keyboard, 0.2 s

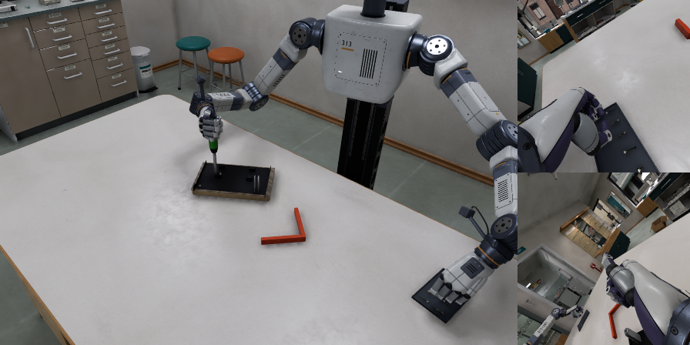R -96 603 1074, 84 -2 -54, -54 -3 -84, 0, tips 54 100 78, 22 34 62, 5 31 67, -11 34 72, -28 43 76. L 452 819 626, -14 97 20, 82 0 57, 1, tips 17 -35 107, 19 -58 108, 7 -43 74, -10 -40 66, -21 -39 59. Base. Camera 856, 0 59 81, 100 0 0

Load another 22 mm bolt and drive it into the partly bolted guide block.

R> f1 s1
